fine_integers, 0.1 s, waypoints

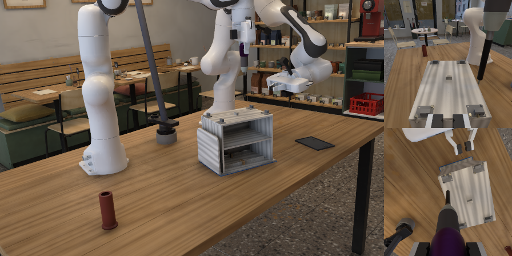R 402 104 1195, 1 1 -100, 81 -59 0, 36. L 492 173 1040, -33 -93 -17, -94 34 0, 9. Camera 1325 -1063 1343, -70 65 -30, 69 72 -6
40230,10353,119515,-27961,-14283,-161,3647,49177,17255,103971,10534,-14896,8857,947

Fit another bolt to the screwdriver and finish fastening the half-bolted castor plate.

39804,11709,115717,-27992,-14182,-181,2668,49674,19130,103849,10499,-14872,8831,974
